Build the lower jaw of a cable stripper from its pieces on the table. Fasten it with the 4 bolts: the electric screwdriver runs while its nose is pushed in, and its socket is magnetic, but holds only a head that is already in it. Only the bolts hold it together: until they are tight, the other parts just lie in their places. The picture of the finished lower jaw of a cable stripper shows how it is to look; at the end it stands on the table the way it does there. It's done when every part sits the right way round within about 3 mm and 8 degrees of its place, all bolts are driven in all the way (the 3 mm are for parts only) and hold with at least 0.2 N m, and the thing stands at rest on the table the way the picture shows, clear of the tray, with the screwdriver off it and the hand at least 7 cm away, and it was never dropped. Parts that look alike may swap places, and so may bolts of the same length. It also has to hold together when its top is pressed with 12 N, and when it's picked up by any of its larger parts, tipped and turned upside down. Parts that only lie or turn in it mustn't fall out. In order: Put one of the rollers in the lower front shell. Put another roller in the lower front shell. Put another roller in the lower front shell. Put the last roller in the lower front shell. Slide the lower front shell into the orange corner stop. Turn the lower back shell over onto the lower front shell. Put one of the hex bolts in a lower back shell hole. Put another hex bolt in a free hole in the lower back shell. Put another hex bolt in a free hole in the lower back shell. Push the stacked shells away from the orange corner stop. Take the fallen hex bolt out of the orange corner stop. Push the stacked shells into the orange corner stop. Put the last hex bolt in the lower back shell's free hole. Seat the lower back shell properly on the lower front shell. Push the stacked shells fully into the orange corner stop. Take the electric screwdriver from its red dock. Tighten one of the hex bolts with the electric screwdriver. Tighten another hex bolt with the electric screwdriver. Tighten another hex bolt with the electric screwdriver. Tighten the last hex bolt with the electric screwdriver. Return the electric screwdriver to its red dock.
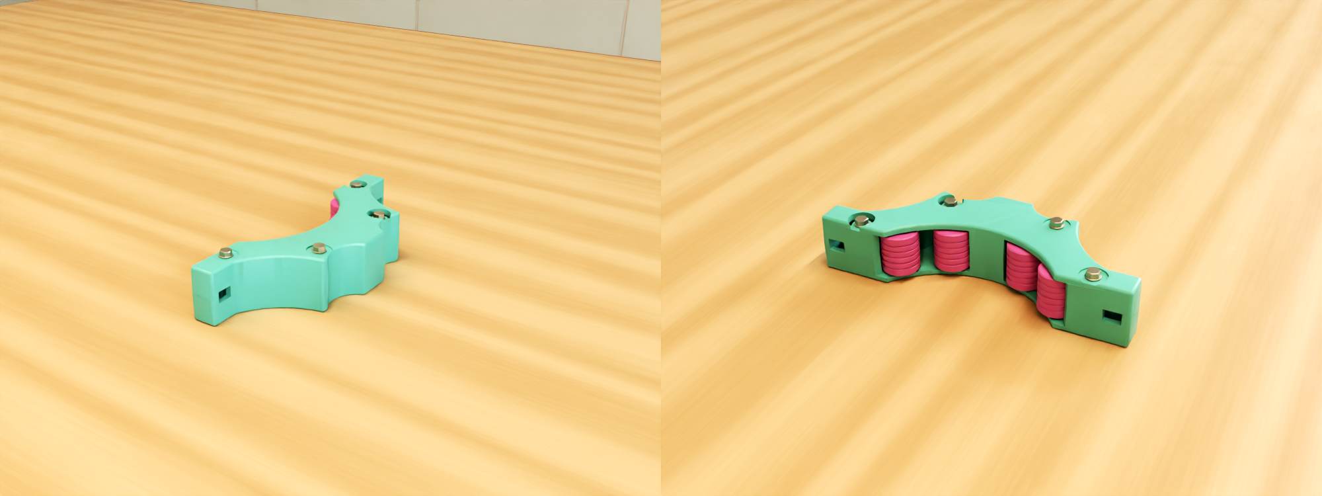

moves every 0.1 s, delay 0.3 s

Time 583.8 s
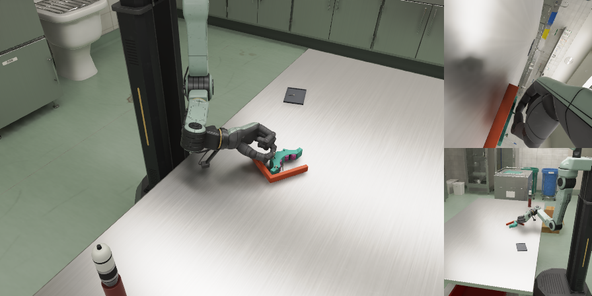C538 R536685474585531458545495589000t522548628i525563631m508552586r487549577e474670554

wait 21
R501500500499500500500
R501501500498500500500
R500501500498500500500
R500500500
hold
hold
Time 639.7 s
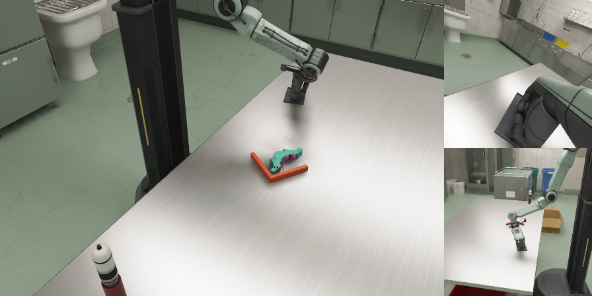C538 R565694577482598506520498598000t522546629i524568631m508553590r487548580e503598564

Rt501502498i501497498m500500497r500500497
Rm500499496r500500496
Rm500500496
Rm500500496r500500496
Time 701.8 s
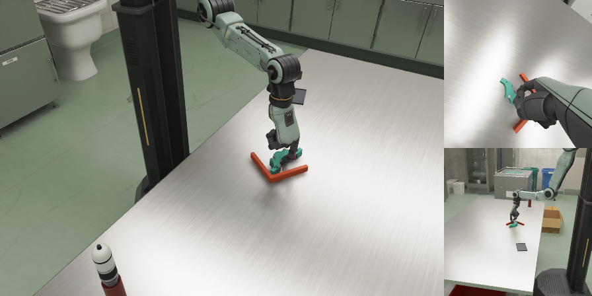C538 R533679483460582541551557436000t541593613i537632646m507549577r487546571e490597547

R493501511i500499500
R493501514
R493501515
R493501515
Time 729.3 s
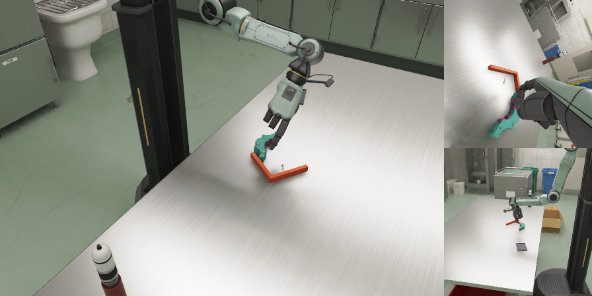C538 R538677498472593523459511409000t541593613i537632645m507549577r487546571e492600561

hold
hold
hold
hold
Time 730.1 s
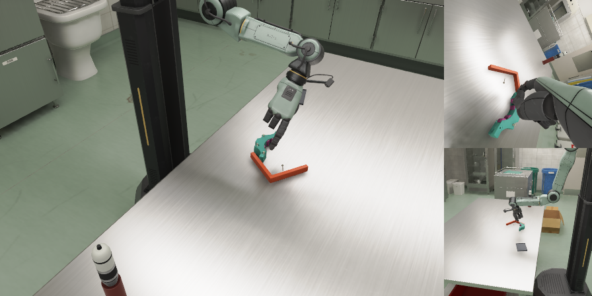C538 R538677498472593523459511409000t541593613i537632645m507549577r487546571e492600561

hold
hold
hold
hold
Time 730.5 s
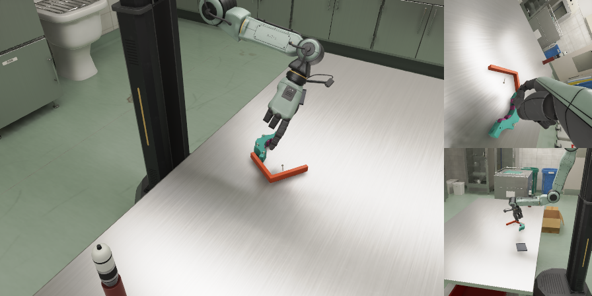C538 R538677498472593523459511409000t541593613i537632645m507549577r487546571e492600561

hold
hold
hold
hold
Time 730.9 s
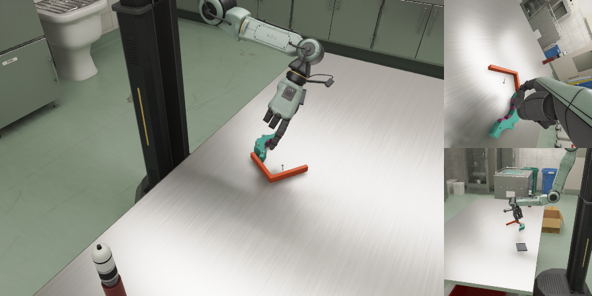C538 R538677498472593523459511409000t541593613i537632645m507549577r487546571e492600561

hold
hold
hold
hold
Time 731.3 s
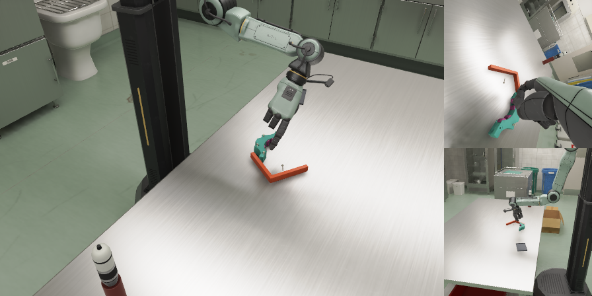C538 R538677498472593523459511409000t541593613i537632645m507549577r487546571e492600561

hold
hold
hold
hold
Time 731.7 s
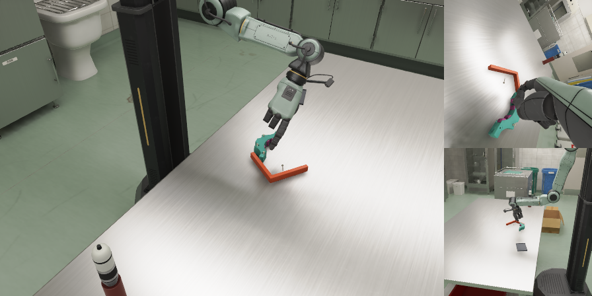C538 R538677498472593523459511409000t541593613i537632645m507549577r487546571e492600561

hold
hold
Rt500496505i499500501
Rt498477523i494498502m500500503r500500501
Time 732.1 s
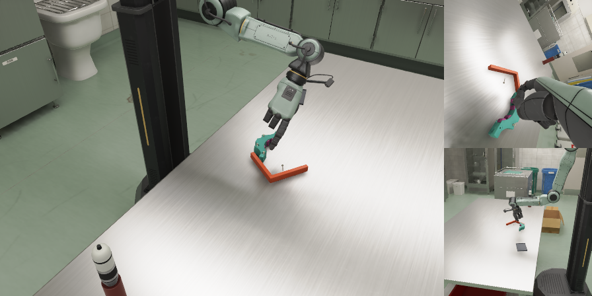C538 R538677498472593523459511409000t541593613i537632645m507549577r487546571e492600561

Rt491446536i488495503m501501506r500501503
Rt486419530i490494503m501503510r500501505
Rt484426512i491495502m500503508r500501506
Rt487452498i494497500m500503506r500502505
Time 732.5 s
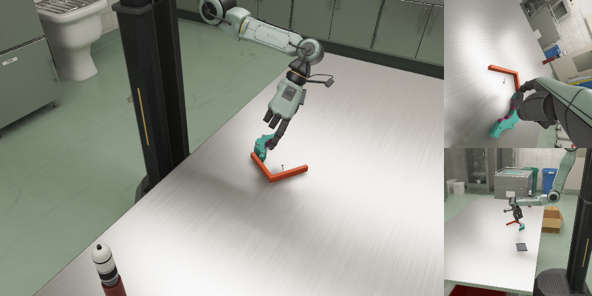C538 R538677498472593523459511409000t540579629i533631646m507548579r487546572e492600561

Rt492475495i496499500
Rr500501502
hold
hold
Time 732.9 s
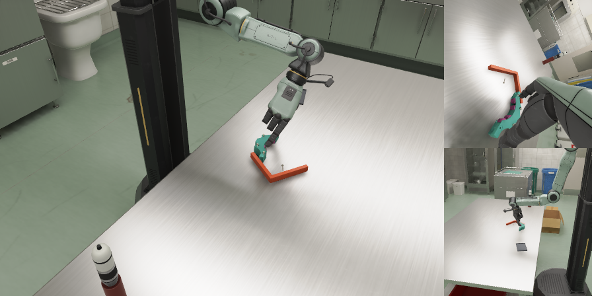C538 R538677498472593523459511409070t523499651i521625649m508552588r487547578e492600561

hold
hold
hold
hold
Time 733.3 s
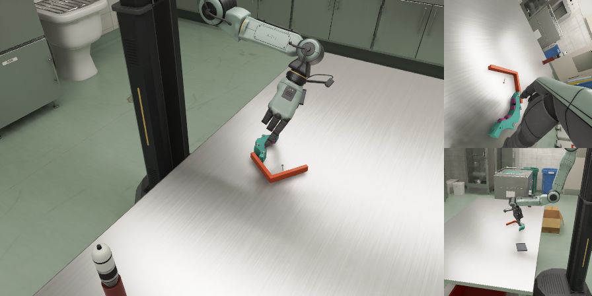C538 R538677498472593523459511409082t520487648i520625648m508553590r487548580e492600561

R500499499500501500500
R500497498499502499500t500507501i500497501
R500495498499503499500t500510501i500494502
R500493497499504499500t500512500i500491501
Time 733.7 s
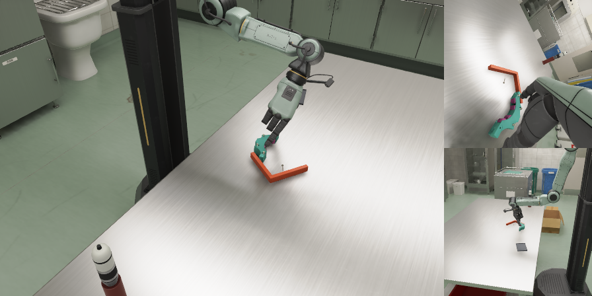C538 R538677498472593523459511409082t520487648i520625648m508553590r487548580e492600561

R501492496499504498500t499510500i499490501
R501491497499504498500t499510500i499491500
R500491497499505499500t500510500i500491500
R500490497499505499500t500510496i500490500
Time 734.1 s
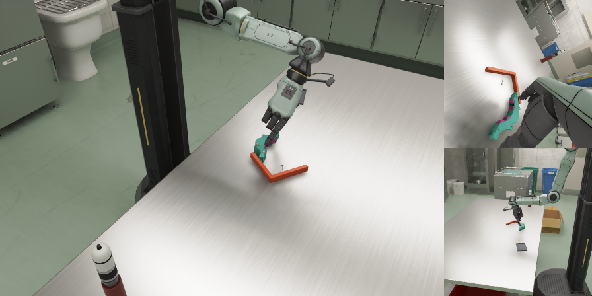C538 R538674497475594523455510411065t520500649i520616650m508553590r487548580e492600560

R501490497499505499500t501510488i500490495
R501491497498505499500t501510483i500490489
R500491497498505499500i502491485
R500491497499505498500t502506492i503492486
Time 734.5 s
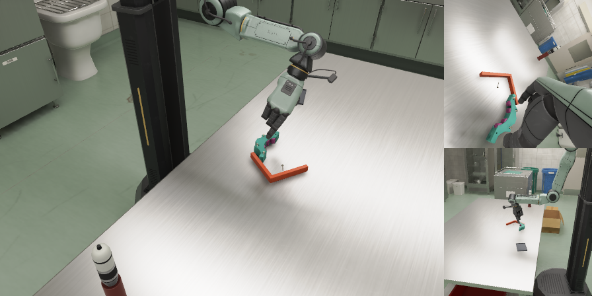C538 R539670495479595523449510415045t520513646i519603650m508553590r487548580e493600560

R500491497499505498500t501507496i502492491
R500491496498505499500t501510498i501491497
R501491496498504499500t500508499i501491499
R501491497499505499500i501490500
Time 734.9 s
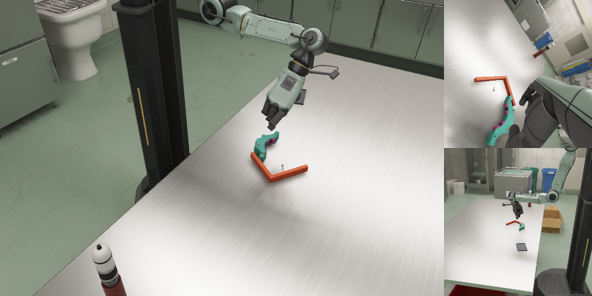C538 R539666494484596523442509419028t522524630i522589632m508553590r487548580e493599559

R500491498499505499500t500504500i501490500
R500492497498504499500t500506500i500495500
R500493497498504499500t500507500i500495500
R501493498499504499500t500503500i500499500
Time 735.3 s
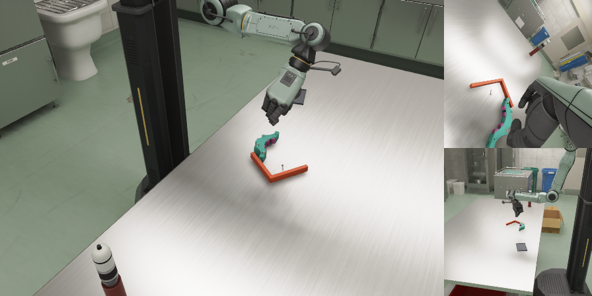C538 R540662493487597521437508423013t522533628i523577631m508553590r487548580e494599558

R501495499t501500499i501494498m500500498r500500498
R500497499500501500500t501506496i502488495m500499496r500500496
Rt502512493i503484492
Rt501512495i502490495m500500496r500500496
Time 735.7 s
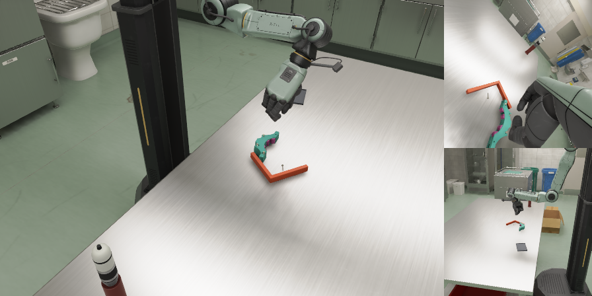C538 R540659491490598520432508427004t522539629i524572631m508553590r487548580e494599558

Rt499498503i498509505m500501503r500500502
Ri498510505m500500503r500500504
Rt499497503m500500503
Rm500500502
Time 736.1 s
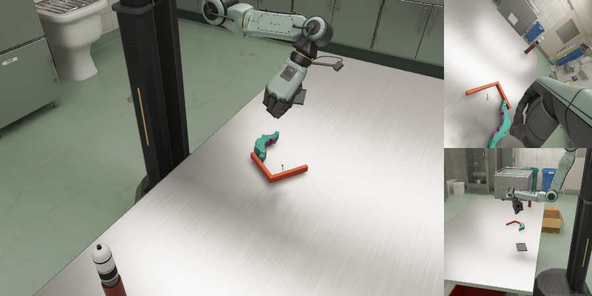C538 R540659491490598520432508427000t523546625i526561626m508552585r487548575e494599558

R500504500e501504500
R500512500e501512500
R500519500e500520500
R500524500e500526500
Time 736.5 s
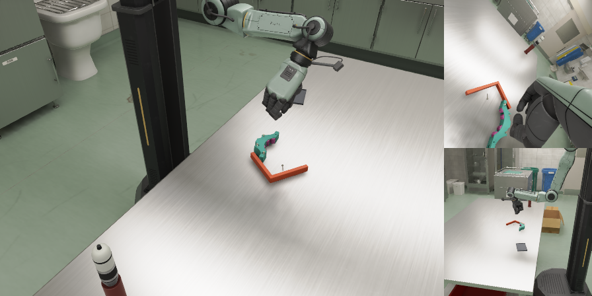C538 R540659491490598520432508427000t522543628i524570631m508552589r487548579e494600558

R500528500e500529500
R500530501e500533500
R500529500e500535500
R500526500e501536500
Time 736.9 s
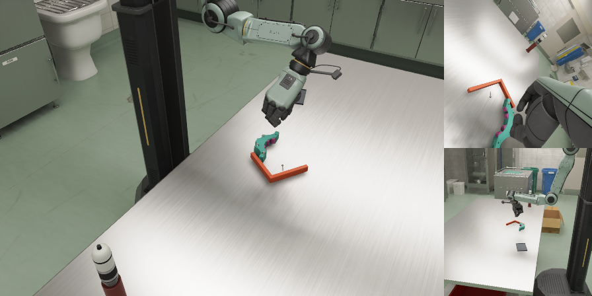C538 R540668491490597520432508427000t522543628i524570631m508552590r487548579e494609558

R501521500e501533500
R501514500e501528500
R500506500e501519500
hold
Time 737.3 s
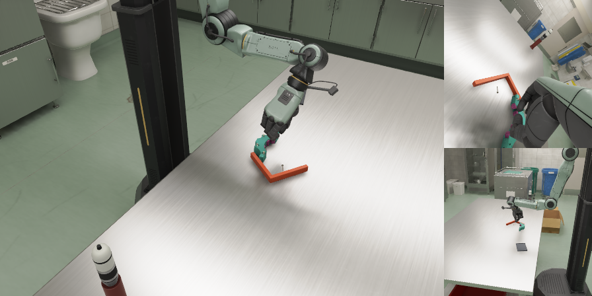C538 R540681491490598520432508427000t522543628i524570631m508552590r487548579e494619558

hold
hold
hold
hold
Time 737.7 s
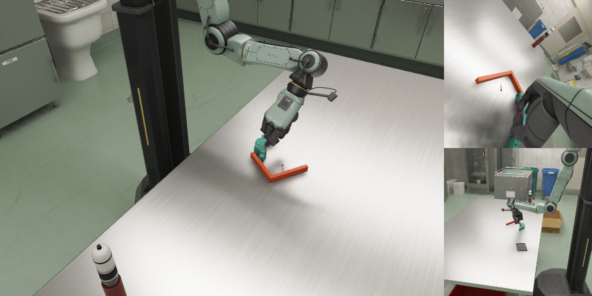C538 R540683491490598520432508427000t522543628i524570631m508552590r487548579e494624558

hold
R500500499499501500500
R500501498499503500500
R500501496498506499500
R501501494496510498500
